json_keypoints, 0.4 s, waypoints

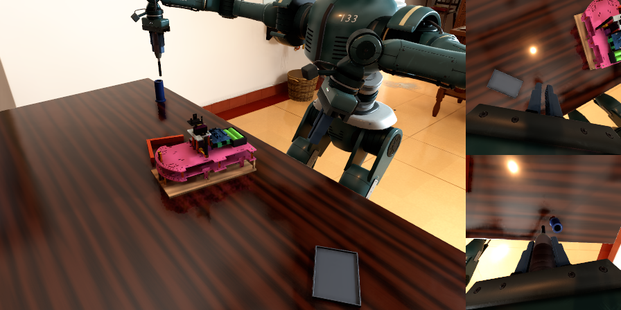R 342 -674 244, 1 1 -100, 27 -96 -1, 31. L 444 247 258, 27 -22 -94, -64 -77 0, 9. Base. Camera 1024 696 634, -53 -68 -51, -79 62 0
{"right": {"points": [341.2, -675.8, 364.4, 335.1, -649.6, 244.7, 349.0, -699.1, 244.2]}, "left": {"points": [412.6, 273.5, 371.1, 435.1, 235.8, 258.4, 453.8, 258.4, 258.4]}, "base": [0.0, 0.0, 0.000]}

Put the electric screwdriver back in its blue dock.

{"right": {"points": [328.3, -727.0, 355.3, 325.8, -716.6, 235.4, 331.2, -736.1, 235.3]}, "left": {"points": [412.6, 273.7, 371.0, 435.0, 235.9, 258.3, 453.9, 258.8, 258.4]}}
